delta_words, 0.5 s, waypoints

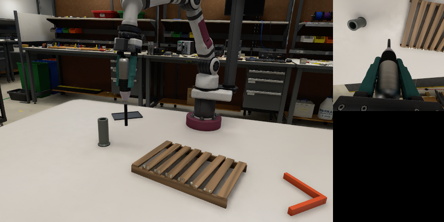R -129 159 767, -8 99 -15, 87 -1 -49, 36. Camera 428, 1 31 95, 100 -3 0

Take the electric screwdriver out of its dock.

R left 98 down 6 away 96 cw 29 tipleft 1 close 10
